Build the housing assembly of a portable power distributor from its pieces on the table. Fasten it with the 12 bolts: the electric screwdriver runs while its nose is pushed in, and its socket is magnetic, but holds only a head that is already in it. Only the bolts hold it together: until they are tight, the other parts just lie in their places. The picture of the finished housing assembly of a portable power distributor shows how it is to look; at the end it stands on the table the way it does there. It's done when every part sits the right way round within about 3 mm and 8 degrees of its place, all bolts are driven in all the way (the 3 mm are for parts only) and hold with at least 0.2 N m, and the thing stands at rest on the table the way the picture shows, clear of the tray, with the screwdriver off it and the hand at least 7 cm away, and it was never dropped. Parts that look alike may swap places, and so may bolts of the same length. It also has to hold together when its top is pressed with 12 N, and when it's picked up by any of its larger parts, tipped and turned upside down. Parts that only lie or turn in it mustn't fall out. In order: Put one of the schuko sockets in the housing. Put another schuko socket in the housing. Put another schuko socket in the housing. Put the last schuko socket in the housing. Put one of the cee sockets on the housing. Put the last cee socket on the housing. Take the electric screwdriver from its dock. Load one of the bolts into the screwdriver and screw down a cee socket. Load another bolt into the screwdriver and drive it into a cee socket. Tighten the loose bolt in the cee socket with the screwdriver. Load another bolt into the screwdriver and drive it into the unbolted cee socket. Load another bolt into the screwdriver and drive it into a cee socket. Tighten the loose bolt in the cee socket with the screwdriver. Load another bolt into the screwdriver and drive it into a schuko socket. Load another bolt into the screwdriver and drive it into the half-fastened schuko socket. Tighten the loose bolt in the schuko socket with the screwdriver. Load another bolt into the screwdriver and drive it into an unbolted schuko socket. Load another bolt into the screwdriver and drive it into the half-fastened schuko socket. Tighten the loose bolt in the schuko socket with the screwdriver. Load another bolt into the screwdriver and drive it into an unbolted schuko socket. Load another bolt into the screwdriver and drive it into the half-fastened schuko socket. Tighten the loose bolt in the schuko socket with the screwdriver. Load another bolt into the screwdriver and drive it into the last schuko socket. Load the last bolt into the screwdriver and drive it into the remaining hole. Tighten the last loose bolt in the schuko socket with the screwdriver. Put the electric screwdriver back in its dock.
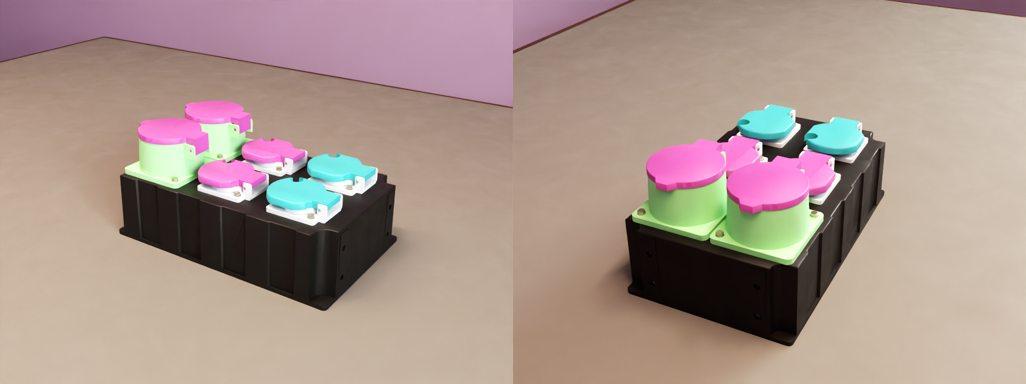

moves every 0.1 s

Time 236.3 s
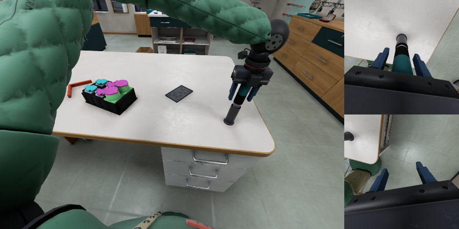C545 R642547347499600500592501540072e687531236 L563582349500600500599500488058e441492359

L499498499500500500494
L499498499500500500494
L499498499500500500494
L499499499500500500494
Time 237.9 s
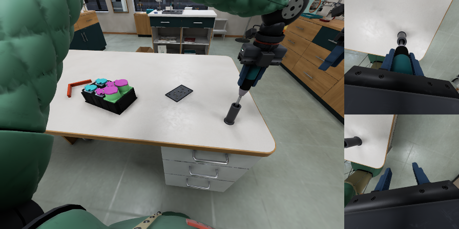C545 R625553354499600500590501544054e685526246 L563563349500600500599500488036e438484354

R451517519501496500494 L495450502e496485492
R453517519500496500500 L488458506
R453516518500496500494e485485538 L477471511
R453516518500496500500 L467483516e473503500
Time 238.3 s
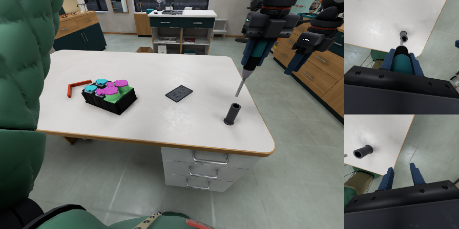C545 R605561362500600500587500549042e680519262 L558546351500600500599500488036e432478351

R452517518501496500494 L458490521
R452518519501496501500 L455494523e462508503
R454518518500496501494 L455498524
R454517517500496500500 L455498524e463512501
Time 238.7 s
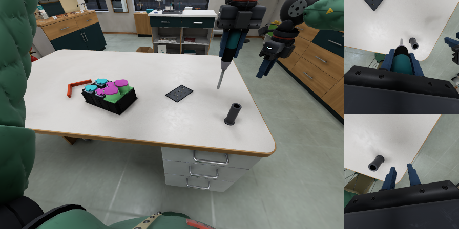C545 R586569370500600500584501554030e673514278 L540544361500600500599500488036e415480350

R453517517501496500494 L453498525500500500500
R454516518501496500500e473495543 L454496524e463512498
R454517518500496500494 L454496524
R453516517500496500500 L454496524
